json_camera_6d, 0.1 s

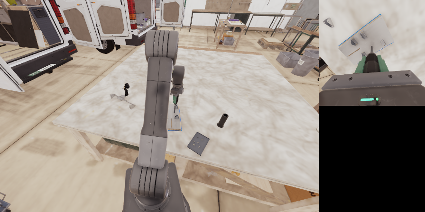R 121 -43 892, 1 74 67, 51 -58 63, 32. Base. Camera 736, 0 -73 -68
{"arm": {"position": [0.121, -0.043, 0.892], "rotation": [-0.859, -0.336, 0.387, 0.512, -0.584, 0.630], "gripper": 0.032}, "base": [0.000, 0.000, 0.000]}

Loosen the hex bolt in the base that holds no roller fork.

{"arm": {"position": [0.121, -0.043, 0.892], "rotation": [-0.906, -0.279, 0.319, 0.423, -0.621, 0.659], "gripper": 0.000}, "base": [0.000, 0.000, 0.000]}
